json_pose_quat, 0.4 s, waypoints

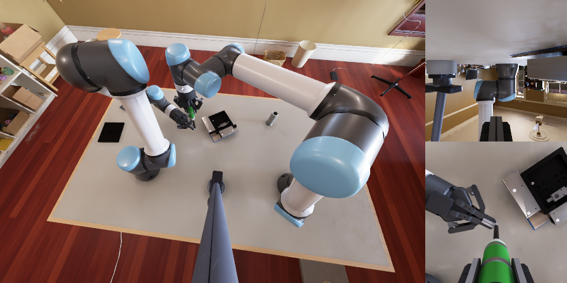R 321 167 275, 1 -1 -100, 0 -100 1, 31. L 331 188 88, -49 -86 -14, 87 -50 0, 0. Camera -100 7 842, 42 5 -91, 12 -99 0
{"right": {"position": [0.321, 0.167, 0.275], "rotation": [0.003, 1.000, -0.001, 0.006], "gripper": 0.031}, "left": {"position": [0.331, 0.188, 0.088], "rotation": [0.329, 0.655, 0.376, -0.567], "gripper": 0.000}}

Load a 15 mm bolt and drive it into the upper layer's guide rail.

{"right": {"position": [0.321, 0.166, 0.275], "rotation": [0.000, 1.000, -0.001, 0.007], "gripper": 0.000}, "left": {"position": [0.331, 0.187, 0.088], "rotation": [0.327, 0.652, 0.378, -0.570], "gripper": 0.017}}
